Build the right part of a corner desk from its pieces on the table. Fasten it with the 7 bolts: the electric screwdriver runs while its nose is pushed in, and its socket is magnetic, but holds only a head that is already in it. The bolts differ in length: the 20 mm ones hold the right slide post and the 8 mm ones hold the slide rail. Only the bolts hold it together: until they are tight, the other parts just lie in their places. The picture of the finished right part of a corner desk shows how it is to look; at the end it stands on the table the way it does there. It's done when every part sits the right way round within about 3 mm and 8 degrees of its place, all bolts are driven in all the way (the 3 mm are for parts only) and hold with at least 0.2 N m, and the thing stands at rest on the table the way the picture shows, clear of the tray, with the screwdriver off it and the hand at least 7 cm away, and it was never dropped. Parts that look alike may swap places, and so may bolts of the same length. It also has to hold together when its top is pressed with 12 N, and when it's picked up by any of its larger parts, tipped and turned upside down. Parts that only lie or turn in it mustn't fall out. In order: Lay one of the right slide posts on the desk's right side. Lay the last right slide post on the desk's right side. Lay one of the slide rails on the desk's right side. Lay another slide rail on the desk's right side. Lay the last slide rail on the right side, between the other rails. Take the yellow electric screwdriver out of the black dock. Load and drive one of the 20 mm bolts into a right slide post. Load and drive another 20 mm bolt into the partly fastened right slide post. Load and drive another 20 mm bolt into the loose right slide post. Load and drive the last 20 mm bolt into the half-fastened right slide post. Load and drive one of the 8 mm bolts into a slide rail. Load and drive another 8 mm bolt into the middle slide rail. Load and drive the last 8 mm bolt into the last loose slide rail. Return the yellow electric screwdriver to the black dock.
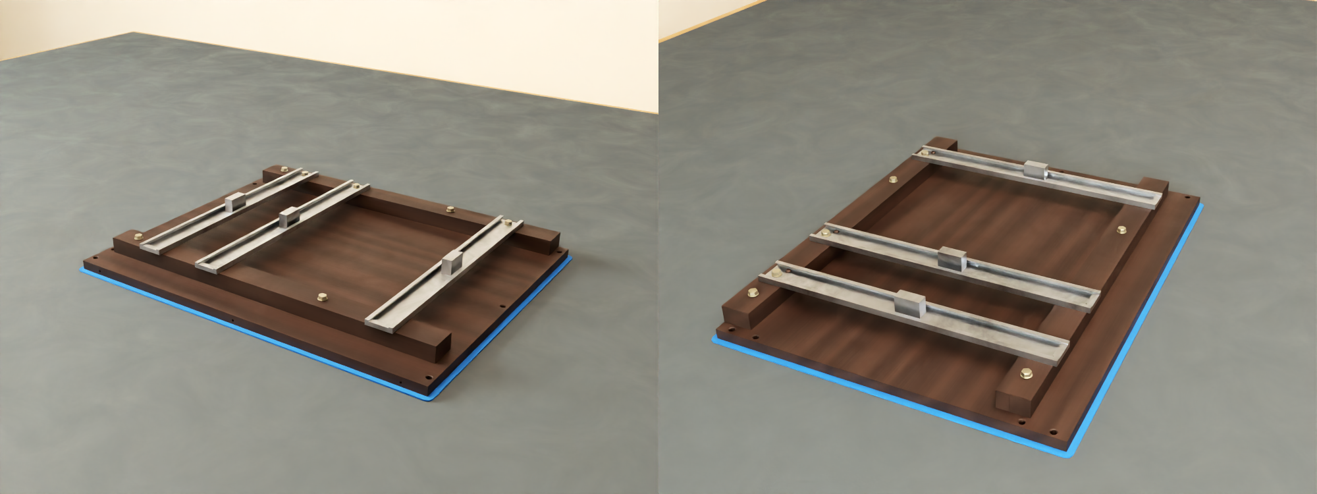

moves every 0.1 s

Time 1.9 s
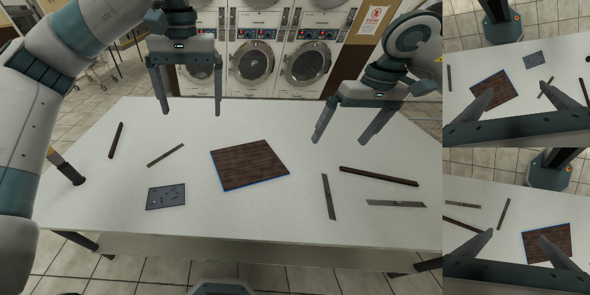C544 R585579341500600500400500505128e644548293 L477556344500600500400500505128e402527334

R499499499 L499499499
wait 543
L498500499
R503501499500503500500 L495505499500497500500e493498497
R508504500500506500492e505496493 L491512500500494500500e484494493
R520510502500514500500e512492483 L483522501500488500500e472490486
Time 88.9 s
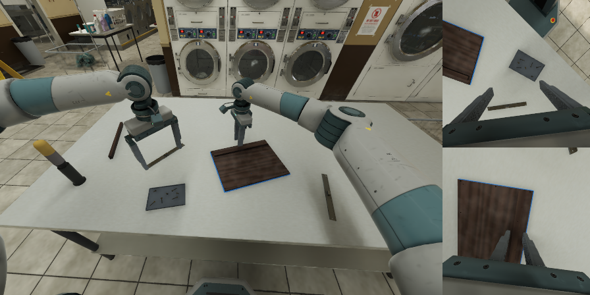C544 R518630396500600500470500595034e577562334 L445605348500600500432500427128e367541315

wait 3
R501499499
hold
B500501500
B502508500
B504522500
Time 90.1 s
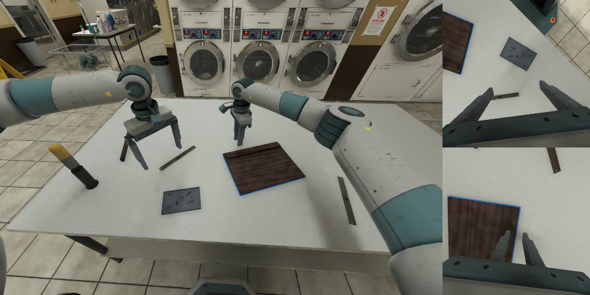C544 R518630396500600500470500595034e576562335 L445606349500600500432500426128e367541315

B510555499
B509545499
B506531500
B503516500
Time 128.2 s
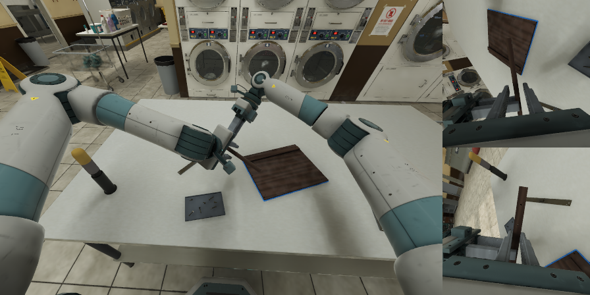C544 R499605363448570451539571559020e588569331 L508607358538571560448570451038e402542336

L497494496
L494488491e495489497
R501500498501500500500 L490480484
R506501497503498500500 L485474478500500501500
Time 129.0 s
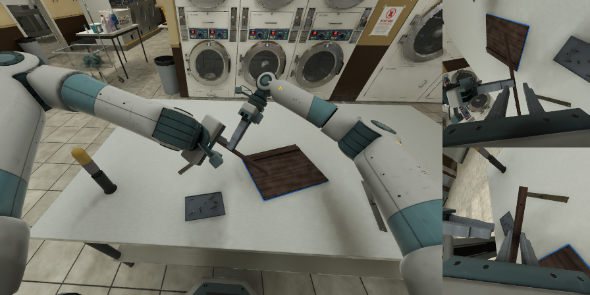C544 R508608360453576456535562570020e594569329 L498597351534577554444563446038e394531331

R560522477522482495500e553498477 L463502531478500514500
R564524476522480494500 L462507540475500516500e492480491
R565524477522479493500 L460510546473500516500
R565522478521478493500 L458510545474500516500
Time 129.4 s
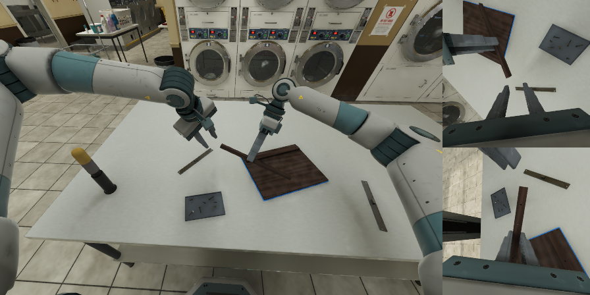C544 R528616354466589468521540589020e612568321 L485599364519593531436536432038e389524327

R565522479521477492500 L454511539476500515500
R566521479520477491500 L449509530480500512500
R565519480519477490500 L443506520486500509500
R563517479518477489500 L438505511490500507500
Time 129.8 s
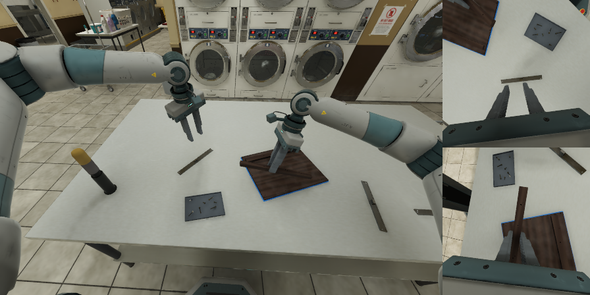C544 R548623347481597483499517598020e627567310 L469602374507599510432512427038e390525328

R560517480517477488500 L434504503494500505500e470505485
R555519481515478488500 L432505499495500504500
R547522484512481489500 L431505497496500503500
R537525487509485491500 L433505496496500503500
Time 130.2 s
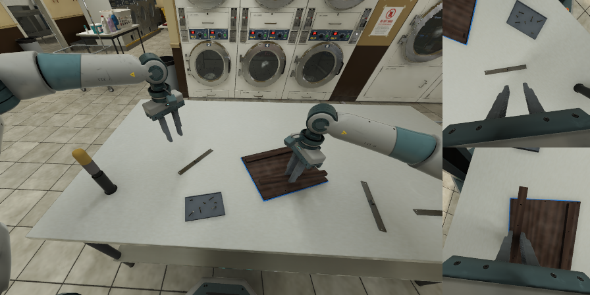C544 R566630342495600496477502597020e638567299 L447605374503600504432505427038e379528322

R524526492 L439505496497500503500
R514524495503495497500 L448503497497500503500
R506519497 L462501498e485501488
R503512497 L474499499498500502500
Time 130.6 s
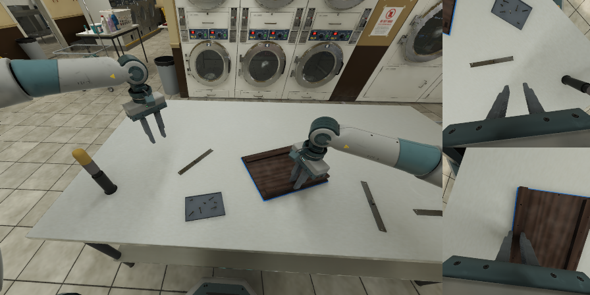C544 R571638341499600500471500596020e642569294 L432606374501600501432501427038e370530315

R501506498
hold
hold
R500499499
hold
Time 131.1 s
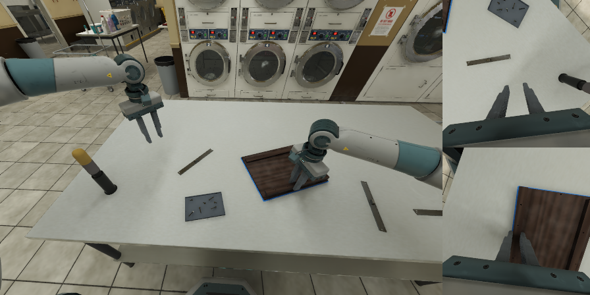C544 R571639341499600500471500596020e642570293 L429606374500600500432500427038e369529314

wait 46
R500500499
R500503499501499500500
R501506500
R501509500502499500500
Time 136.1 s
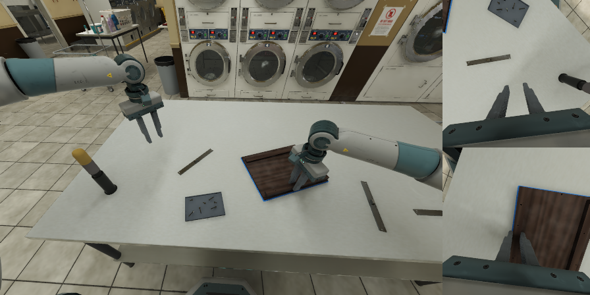C544 R571640341499600501470499595020e642571293 L429606374500600500432500427038e369529314

R501510500
R500509499
R500507499
R500505499
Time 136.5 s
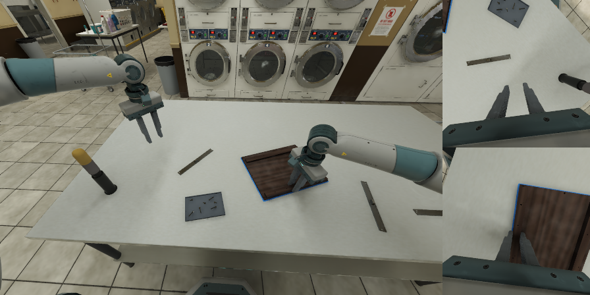C544 R571643341499600502470498595020e642572293 L429606374500600500432500427038e369529314

R500503499
R500502499500500500500
hold
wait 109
R501501499500500500515
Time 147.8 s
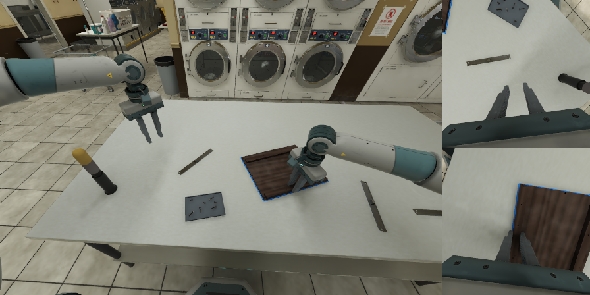C544 R571644341499600502470498595020e642573293 L429606374500600500432500427038e369529315

R501501499500500500514 L500499500
hold
R500499499
hold
hold
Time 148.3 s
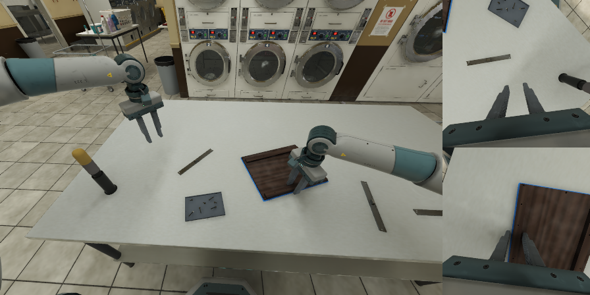C544 R571644341499600501470498595034e642573292 L429606374500600500432500427038e369529314

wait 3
R500496500 L501500500500497500500
R500492500 L503501500500494500505
R500483500 L509504500500488500500
R500475500 L515508500500481500500
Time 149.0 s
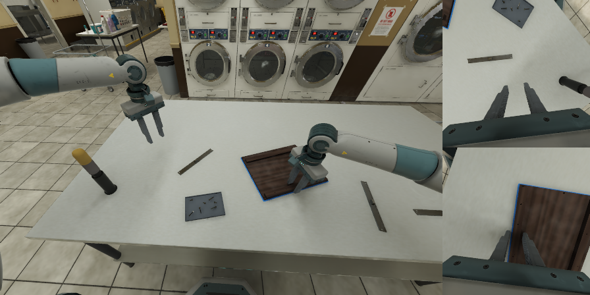C544 R571641341499600501470498595034e642572293 L431606374500600500438500422043e369529315

R505467499 L522512501500474500500
R513462499 L527515503500468500500
R524462498 L530516504501464500500
R535464497 L531516504501462500504e525502518
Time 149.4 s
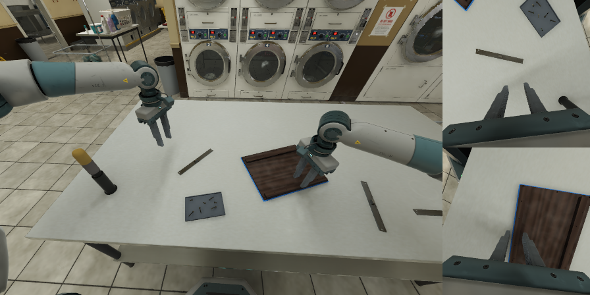C544 R576630341499600502470498595034e644567291 L439611376500600500468499405043e375531319

R543467496e520479474 L531517503501461500500
R547469496 L531517502500461500500
R550469497499500500500 L531516502500461500500
R553469498 L532517502500461499505
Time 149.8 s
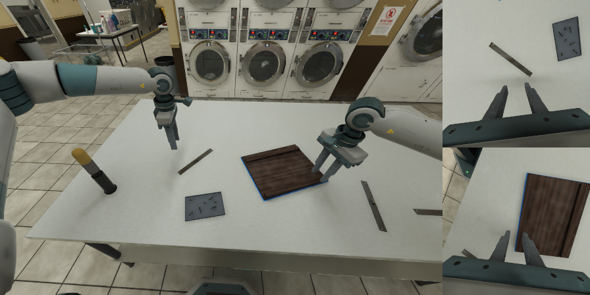C544 R591620340499600501470498595034e651560282 L449616377499600499511499401052e382531325

R555468500 L532517502501461499500
R556468500499500499500 L532517501501462500500
R552470500 L532517501501462500500
R548472499 L530517501500464500503e529505515
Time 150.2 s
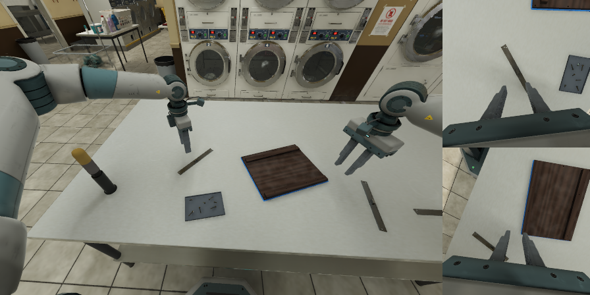C544 R608610341499600500470499595034e656555272 L459622378499600500551500414055e390533330

R538479499 L525518502500468500500
R528484498 L520517501501474499500
R516490499 L513516500501483500500
R507494499 L507512500501490499500
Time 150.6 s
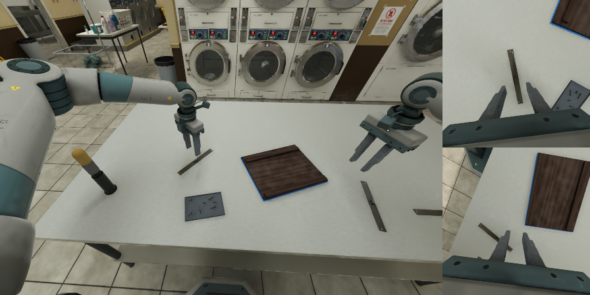C544 R617606340499600500470500595034e658553267 L466628378499600500572500431055e397535333

L502508499
hold
L499501499
L499499499500500500500
hold
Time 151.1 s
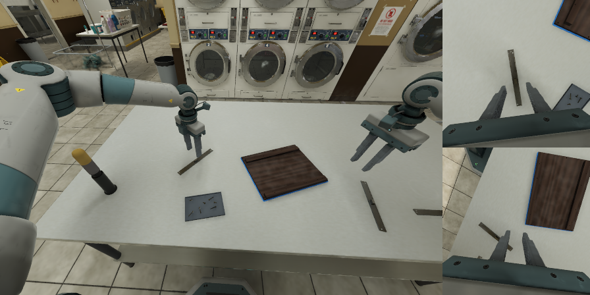C544 R617606340500600500470500595034e658553267 L466630378500600500574500433055e398536334

hold
hold
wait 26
L499500499500500500493
L500506500
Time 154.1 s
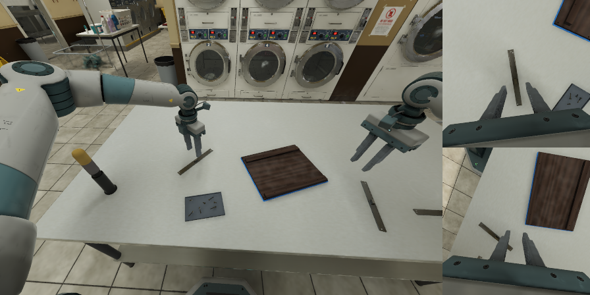C544 R617606340500600500470500595034e658553267 L466630378500600500574500433048e398536334

L500513501500500500494
L499524501
L498532501
L498534500
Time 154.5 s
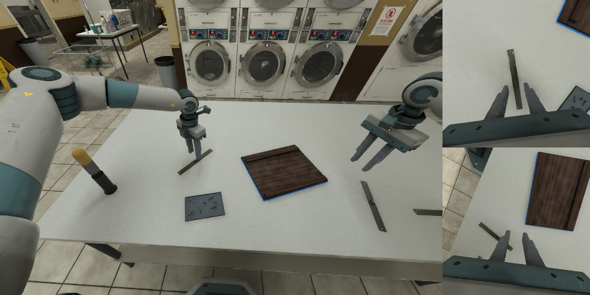C544 R617606340500600500470500595034e658553267 L466636379500600500574500433042e399540335

L498531499
L499523499
L500515500
hold
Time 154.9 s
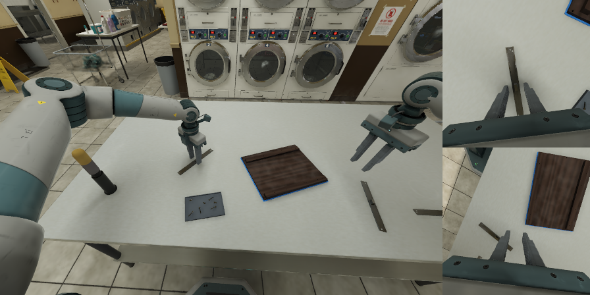C544 R617606340500600500470500595034e658553267 L466645379500600499574500433042e400545335

hold
hold
hold
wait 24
L499499499500500500460
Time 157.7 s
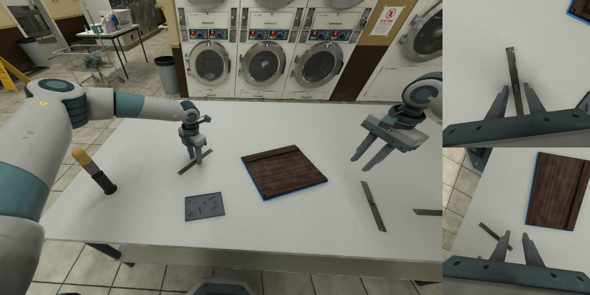C544 R617606340500600500470500595034e658553267 L466645379500600500574500433042e400546336

L499499499500500500460
L499499499500500500469
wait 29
L499497499
L499492499
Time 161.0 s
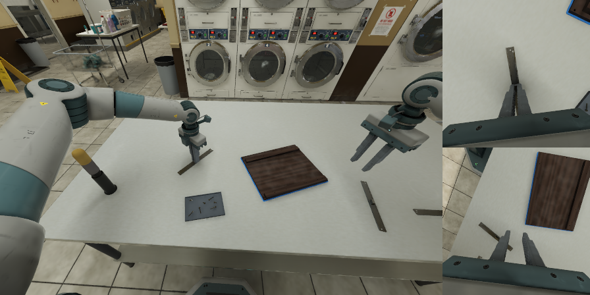C544 R617606340500600500470500595034e658553267 L466645379500600500574500433007e400546336

L500485499
L501476499500502500500
L507471497500506500500e504483500
L514470494500513500500
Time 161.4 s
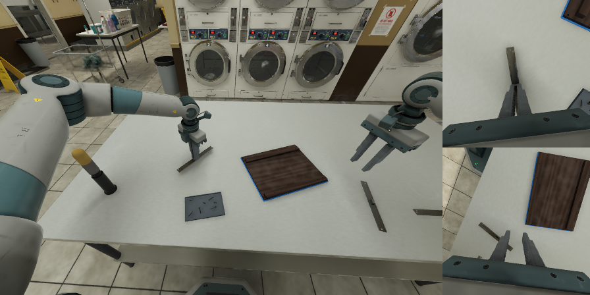C544 R617606340500600500470500595034e658553267 L467639379500600500573500431007e400542335

L524476491500520500500
L533483489500527500500
L540490487500532500500
L544493486500535500500
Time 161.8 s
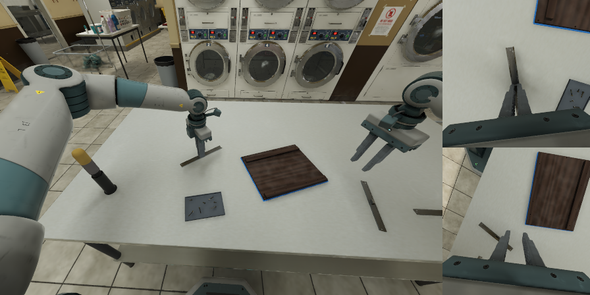C544 R617606340500600500470500595034e658553267 L476633376499600500553500415007e405538337

L546494485500537499500
L547494485500537499500
L546494485500537499500e538501508
Re499499502 L546494486500537500500
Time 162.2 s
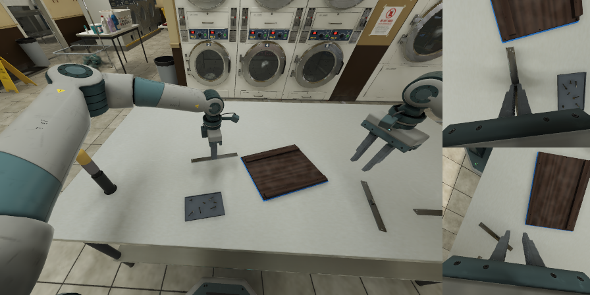C544 R617606340500600500470500595034e658553267 L491631372500600500515500401007e416539340

L546495487500537500500
L547495488500537500500
L547496487500537499500
L546495488500537499500
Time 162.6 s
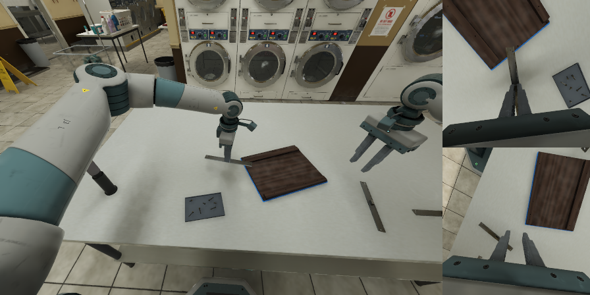C544 R617607340500600500470500595034e658554267 L506632368499600500474500403007e428540342

L546494487500537499500
L546494486501537500500
L547494485501537500500
L548493486501537500500
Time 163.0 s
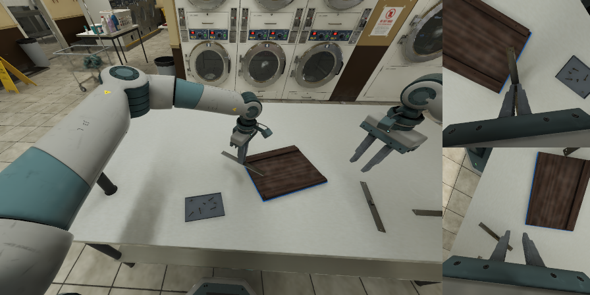C544 R617607340500600500470500595034e658554267 L521630364500600500437500422007e441541342

L547494486500537500500
L545495487500536500500
L541500487500533499500
L534506489500527499500
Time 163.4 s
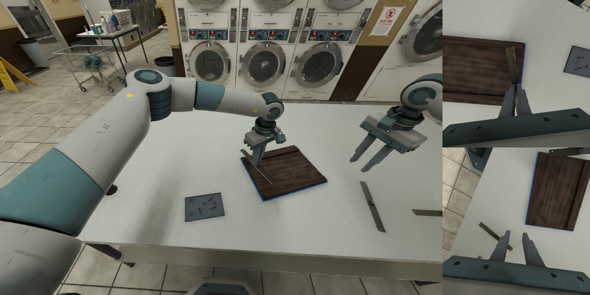C544 R617607340500600500470500595034e658554267 L535629361499600500412499452007e454543341

L525513491500520499500
L515518494500512500500
L508518496501507500500
L503515498
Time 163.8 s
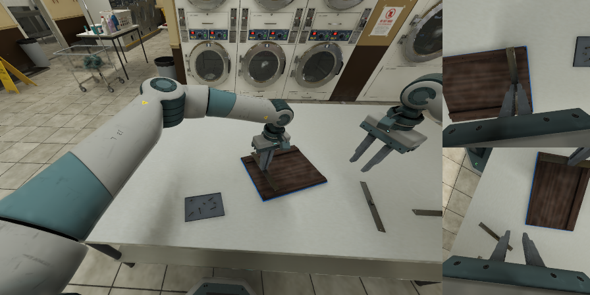C544 R617607340500600500470500595034e657554267 L542634358499600500405499469007e461547340

L501509500
hold
hold
hold
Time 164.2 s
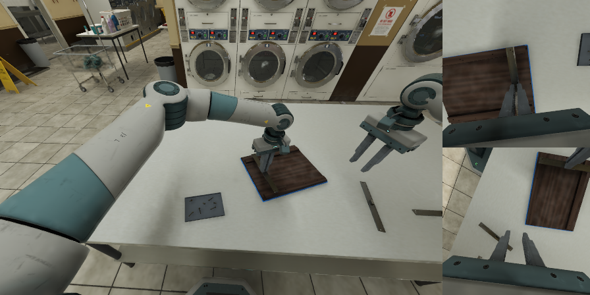C544 R617607340500600500470500595034e658554267 L542637359500600501405500470007e462548340

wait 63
L499500499
L499502499
L498505499
L498508499
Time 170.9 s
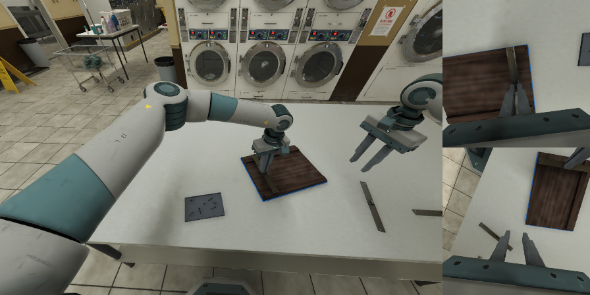C544 R617607340500600500470500595034e658554267 L542638359500600501405500470007e462549340

L498509499500500499500
L498509500
L499507500
L499505500
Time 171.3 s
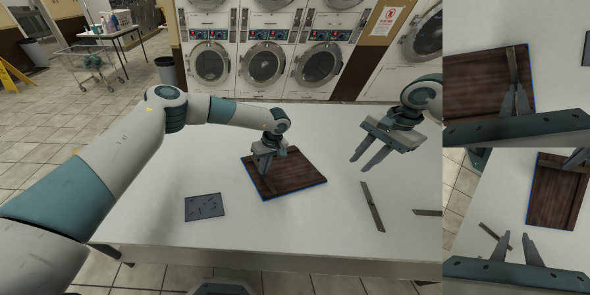C544 R617607340500600500470500595034e658554267 L542641359500600500405500470007e461551340

hold
hold
hold
hold
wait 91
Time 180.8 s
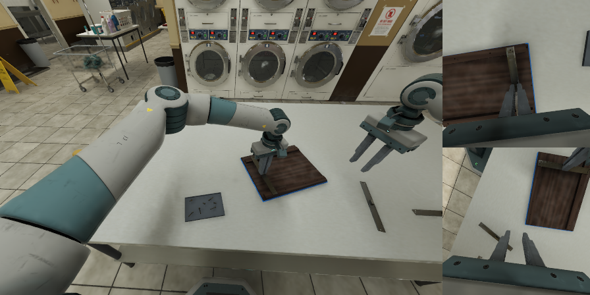C544 R617607341500600500470500595034e658554267 L542641359500600500405500470007e461552340

L499500499500500500514
hold
R499498499
hold
R499497499
